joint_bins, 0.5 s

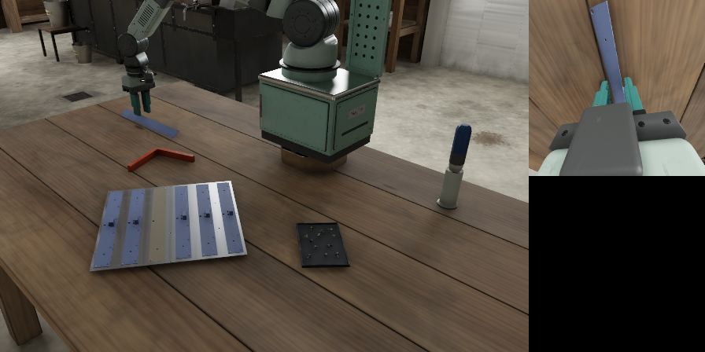R joints 74 66 7 75 -11 40 25, 198 -578 44, 0 0 -100, -100 -4 0, 28. Camera 975 748 609, -63 -61 -48, -70 72 0

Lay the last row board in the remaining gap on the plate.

127 138 127 123 128 123 128 75
